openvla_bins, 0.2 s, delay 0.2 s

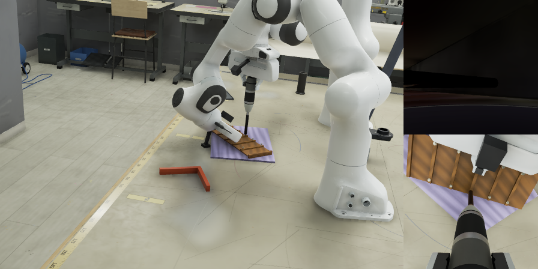R 175 -178 1778, -7 92 38, -73 -31 62, 37. L 109 -3 1819, 68 42 60, -48 -36 80, 0. Camera 701, 7 -93 -37

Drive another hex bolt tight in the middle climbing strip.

128 128 128 128 128 128 0 128 128 128 128 128 128 1
